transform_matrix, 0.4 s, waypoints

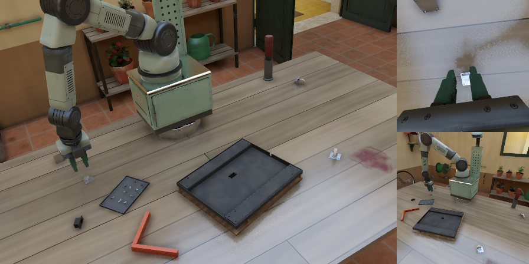R 95 -408 55, -17 -2 -99, -8 100 0, 28. Camera 1191 -469 869, -73 35 -58, 48 87 -9
matrix: -0.982 -0.083 -0.168 0.095 -0.081 0.997 -0.017 -0.408 0.169 -0.003 -0.986 0.055; gripper: 0.028

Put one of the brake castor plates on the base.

matrix: -0.980 -0.091 -0.177 0.109 -0.089 0.996 -0.021 -0.404 0.178 -0.005 -0.984 0.020
